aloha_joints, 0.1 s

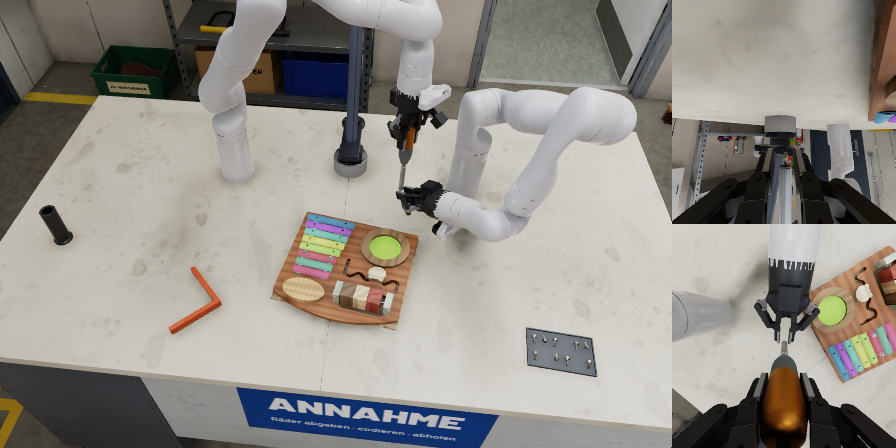R joints 48 35 -52 79 28 79 -50, 169 149 266, 0 1 -100, 76 -65 -1, 34. L joints -21 57 -20 128 -28 54 -15, 184 166 90, -65 -64 -42, 70 -71 -1, 21. Camera 1191 87 1103, -65 -7 -75, -11 99 0
[-0.360, 0.988, -0.345, 2.238, -0.494, 0.937, -0.256, 0.25, 0.835, 0.619, -0.905, 1.371, 0.484, 1.374, -0.871, 0.40]

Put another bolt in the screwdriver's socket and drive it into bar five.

[-0.363, 0.986, -0.343, 2.234, -0.492, 0.942, -0.257, 0.23, 0.830, 0.616, -0.907, 1.370, 0.482, 1.374, -0.868, 0.00]
